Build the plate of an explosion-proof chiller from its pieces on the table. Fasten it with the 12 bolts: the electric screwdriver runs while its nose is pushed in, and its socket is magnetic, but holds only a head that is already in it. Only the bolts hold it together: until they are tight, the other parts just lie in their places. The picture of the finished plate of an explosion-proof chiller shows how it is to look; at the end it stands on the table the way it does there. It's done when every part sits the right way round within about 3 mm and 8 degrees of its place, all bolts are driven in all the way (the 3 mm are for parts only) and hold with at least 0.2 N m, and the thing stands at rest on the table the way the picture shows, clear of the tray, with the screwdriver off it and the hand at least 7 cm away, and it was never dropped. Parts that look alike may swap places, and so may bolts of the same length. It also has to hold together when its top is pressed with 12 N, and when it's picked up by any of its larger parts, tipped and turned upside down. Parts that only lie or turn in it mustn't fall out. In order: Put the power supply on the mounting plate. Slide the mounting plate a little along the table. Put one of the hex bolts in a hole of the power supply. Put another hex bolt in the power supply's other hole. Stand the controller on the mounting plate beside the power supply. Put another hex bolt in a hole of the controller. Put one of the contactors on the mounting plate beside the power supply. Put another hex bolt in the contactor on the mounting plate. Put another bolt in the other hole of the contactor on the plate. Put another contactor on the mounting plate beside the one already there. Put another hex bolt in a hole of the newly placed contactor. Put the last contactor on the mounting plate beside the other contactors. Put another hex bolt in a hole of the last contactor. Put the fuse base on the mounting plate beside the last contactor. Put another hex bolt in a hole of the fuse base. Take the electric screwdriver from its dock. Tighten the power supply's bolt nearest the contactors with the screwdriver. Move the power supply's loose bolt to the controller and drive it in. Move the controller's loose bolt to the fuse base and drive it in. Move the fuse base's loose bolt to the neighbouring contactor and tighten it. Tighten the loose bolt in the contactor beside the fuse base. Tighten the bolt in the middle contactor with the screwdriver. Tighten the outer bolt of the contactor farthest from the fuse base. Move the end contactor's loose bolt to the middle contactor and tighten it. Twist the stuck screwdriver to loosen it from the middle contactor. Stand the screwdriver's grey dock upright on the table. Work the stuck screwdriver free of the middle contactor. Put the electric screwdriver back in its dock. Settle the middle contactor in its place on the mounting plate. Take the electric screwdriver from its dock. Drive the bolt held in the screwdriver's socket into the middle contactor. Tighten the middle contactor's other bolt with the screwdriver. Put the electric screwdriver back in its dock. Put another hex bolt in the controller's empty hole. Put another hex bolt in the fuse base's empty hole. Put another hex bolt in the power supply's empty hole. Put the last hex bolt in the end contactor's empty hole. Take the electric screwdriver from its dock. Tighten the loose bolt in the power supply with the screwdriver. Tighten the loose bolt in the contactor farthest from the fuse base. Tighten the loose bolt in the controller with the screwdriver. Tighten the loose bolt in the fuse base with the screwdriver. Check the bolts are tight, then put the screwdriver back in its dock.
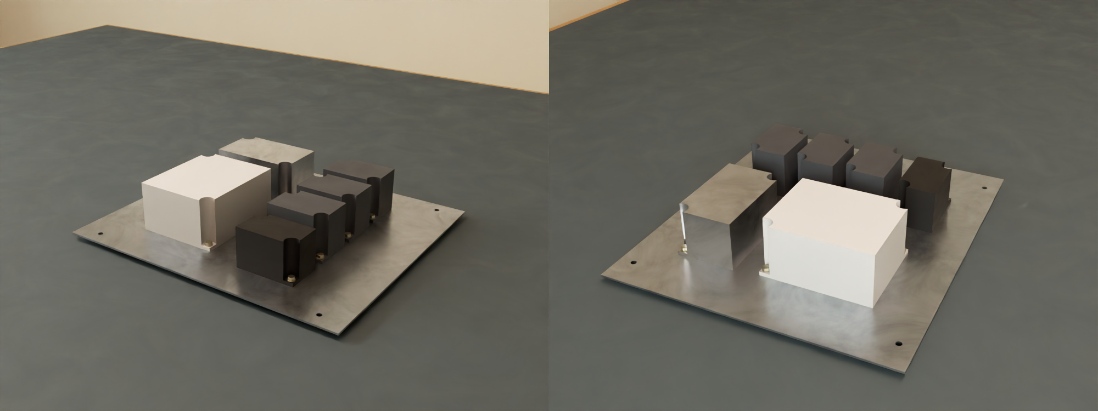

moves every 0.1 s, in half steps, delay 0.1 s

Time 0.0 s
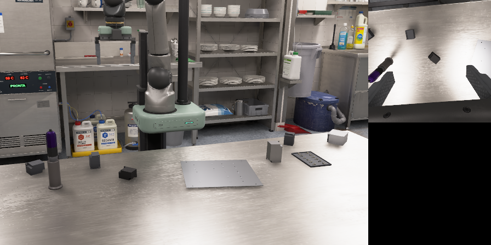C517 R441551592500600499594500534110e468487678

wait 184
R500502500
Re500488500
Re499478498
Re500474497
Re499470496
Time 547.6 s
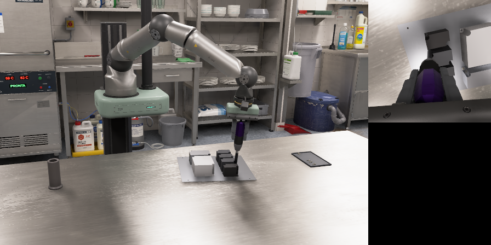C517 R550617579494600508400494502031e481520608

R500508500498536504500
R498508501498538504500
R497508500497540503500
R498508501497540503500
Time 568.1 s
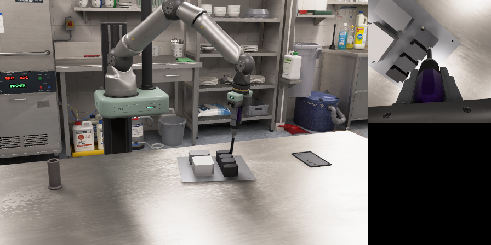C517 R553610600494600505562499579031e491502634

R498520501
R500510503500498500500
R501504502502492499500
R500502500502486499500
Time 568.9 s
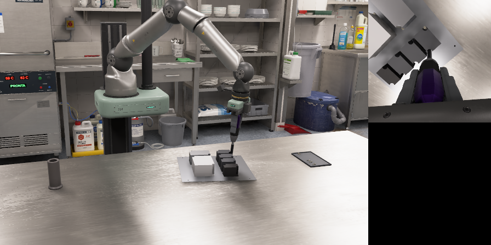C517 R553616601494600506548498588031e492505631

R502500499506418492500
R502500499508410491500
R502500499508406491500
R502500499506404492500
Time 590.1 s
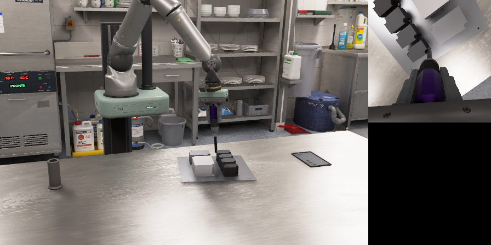C517 R531611613509600496412510546031e466487628

R498482501507592496500
R500482500507592496500
R500482500508592494500
R500482500508592494500
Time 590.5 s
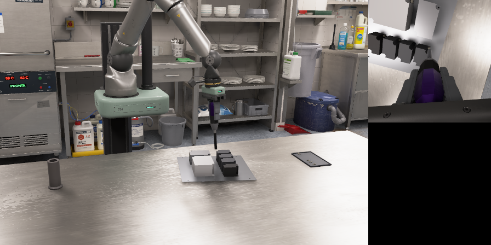C517 R532607613510599495465508593031e468483636

R498484501508592494500
R500484500506590495500
R500484500506580495500
R500488500505560496500
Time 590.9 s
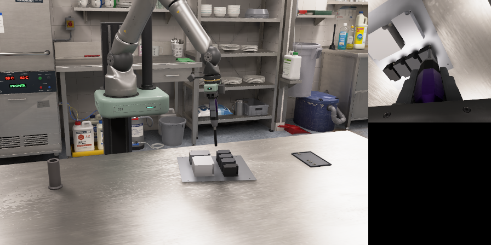C517 R533603613511599493534503594031e470481643

R498492501503536497500
R498496501502516499500
hold
hold
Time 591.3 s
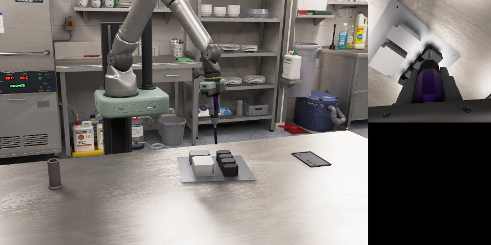C517 R534602612511599492562499579031e471480646

hold
hold
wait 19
R500506500
R500516500
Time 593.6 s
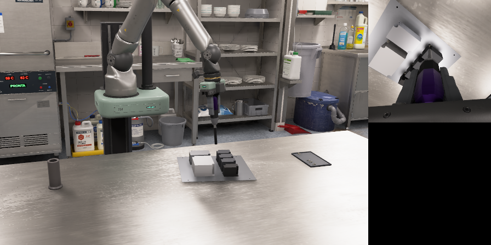C517 R534603612511599492562499579031e471480646

R502530499
R503542497
R503544497
R503536497
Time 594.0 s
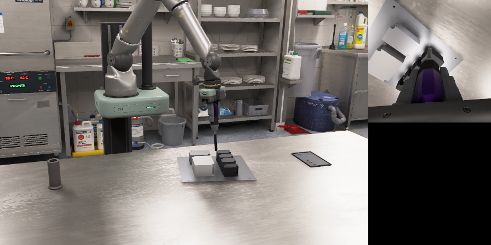C517 R534610612511599492562499579031e475483644

R503524497
R502516499
R500508500500496500500
R500504500500492500500
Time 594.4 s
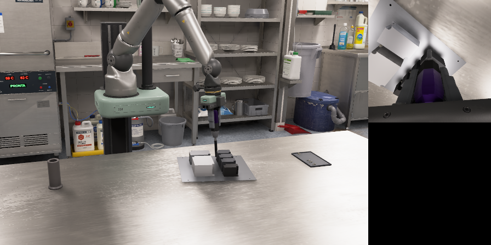C517 R535616611511599492561499579031e478486641

R498502504498488501500
R497502505500482503500
R497502505498470504500
R498502501495456504500
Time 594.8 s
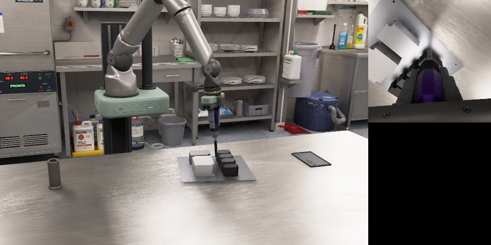C517 R534616612511599493548501588031e478486640

R500500503495438504500
R501500502494422505500
R503500500494412505500
R504502502494408505500
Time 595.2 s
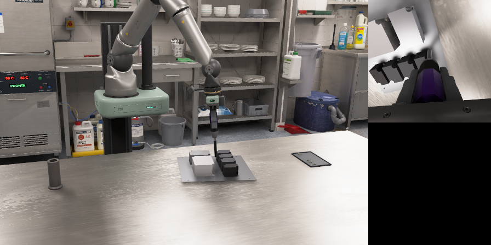C517 R533616614511599494501506600031e476487637

R501502502494410505500
R500502500494410505500
R502502499494414505500
R500502497493420504500
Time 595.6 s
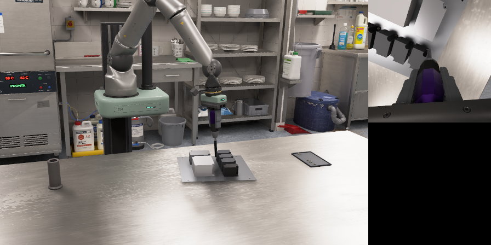C517 R532616614509600496430509571031e471489628

R502502496494424502500
R502502496495428504500
R502502496495432504500
R502502496494440502500
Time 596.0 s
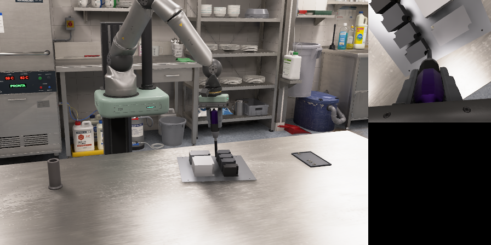C517 R531616613508600496404509528031e468491624

R502502496496454501500
R502502499497472503500
R500502500498486501500
hold
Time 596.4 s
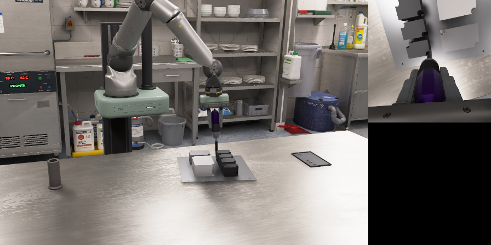C517 R531616611507600495400507498031e466493620

hold
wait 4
R500500500
R500498500
R500494500
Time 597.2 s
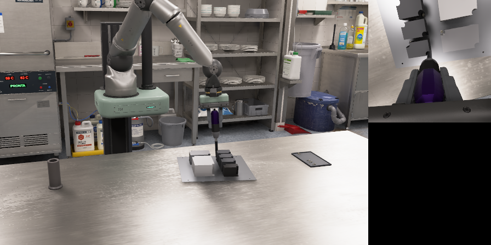C517 R531616611508600495400508497031e466493620

R497488500502510499500
R496480501503532497500
R496478501505556496500
R498480501506578495500
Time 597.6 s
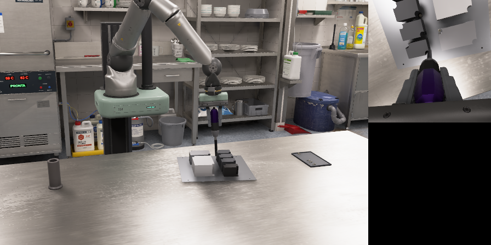C517 R530614612508600496401508509031e465491622

R498480501506592495500
R497480503509596495500
R498480501508596494500
R499480498508596494500
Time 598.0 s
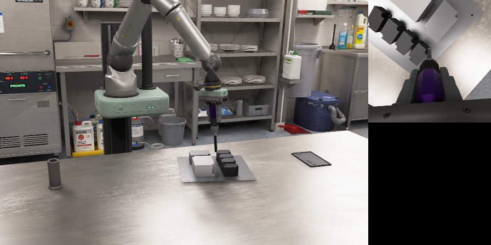C517 R531610613510599496428510569031e466486629

R498480501509596495500
R498480501509598495500
R500480500506596495500
R501480502506594495500
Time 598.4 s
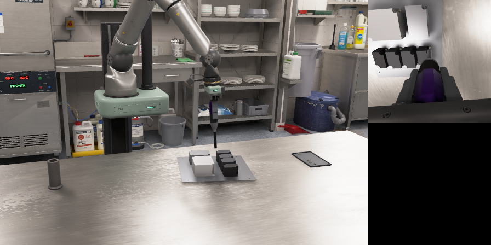C517 R533605613511599494505505600031e469481639

R500482500506586495500
R500488500506564495500
R498492501503540497500
R498496501502518499500
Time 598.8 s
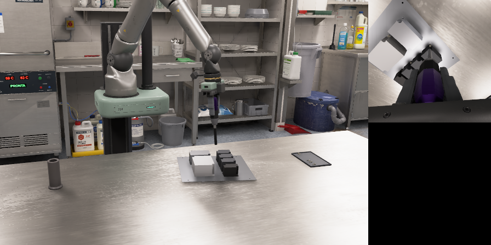C517 R534602612511599493558500581031e470480645

R500498500
hold
R500498500
hold
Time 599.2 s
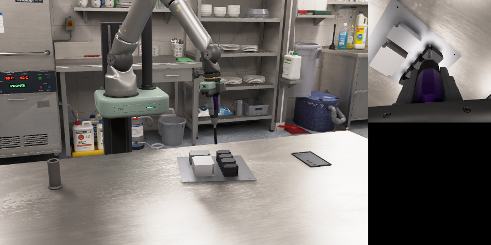C517 R534602612511599492562499579031e470480645

hold
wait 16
R500506500
R500516500
R502530499
